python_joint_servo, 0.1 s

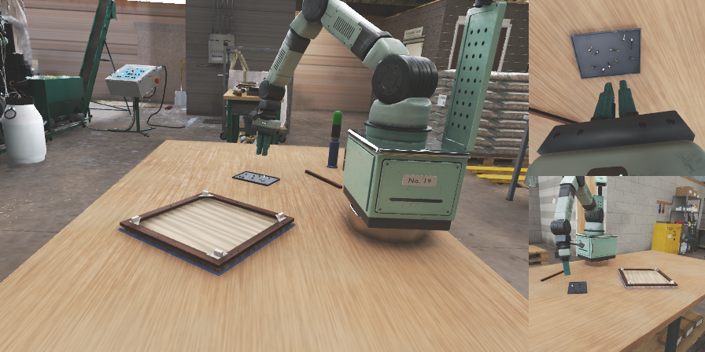R joints 58 53 6 97 4 30 57, 326 -428 92, 11 6 -99, 90 -43 7, 13. Camera 373 879 396, -4 -96 -29, -100 3 5
arm.servo_j([1.011, 0.919, 0.104, 1.691, 0.075, 0.521, 0.998])
arm.gripper.move(0.013)

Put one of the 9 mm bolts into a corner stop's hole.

arm.servo_j([0.997, 0.899, 0.106, 1.754, 0.025, 0.376, 0.933])
